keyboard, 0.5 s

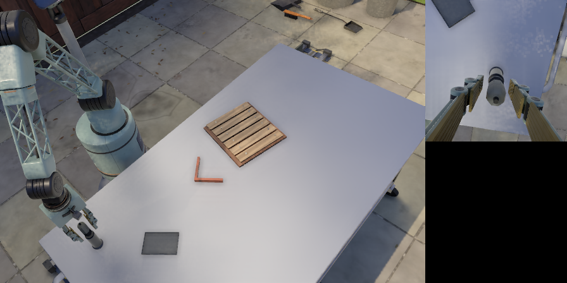R -637 1267 607, 0 100 0, -66 0 -75, 58. Base. Camera 1404, -8 78 62, 99 10 0

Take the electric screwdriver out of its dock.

> x40
